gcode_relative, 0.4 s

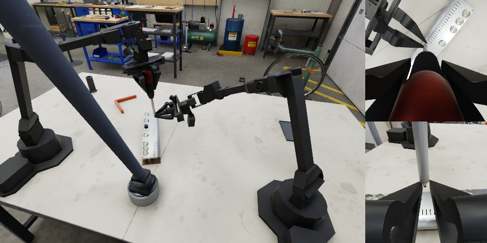R 274 49 124, -36 86 -36, 92 39 0, 8. L 266 67 251, 0 -9 -100, -82 57 -5, 35. Camera -310 -211 571, 77 20 -60, 26 -97 1

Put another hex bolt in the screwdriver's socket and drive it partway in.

T1 G91 G1 X1.0 Y0.4 Z-2.8 A-0.2 B-0.1 C-0.2 S8.2
T2 G91 G1 X0.3 Y-0.1 Z2.6 A-0.2 B-0.1 C0.0 S23.5
